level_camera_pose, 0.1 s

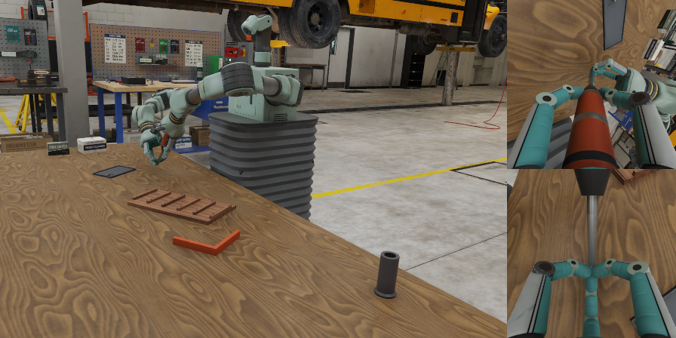R -370 460 1704, 38 74 -55, -92 34 -18, 1, tips 0 -9 131, 7 4 130, -7 4 130. L -327 362 1640, -38 75 54, -88 -47 3, 25, tips 0 21 145, 17 -10 145, -18 -10 145. Base. Camera 502, 1 27 96, 100 -4 0
R408615676538574445408534482001t500500500i500500500m500500500 L418591660462575554412453503025t500500500i500500500m500500500 B500500500

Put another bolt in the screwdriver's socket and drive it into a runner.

R408615676538574445407533482000i498499499m502499499 L418590660462575554412453503010t500475486i464519471m538517469
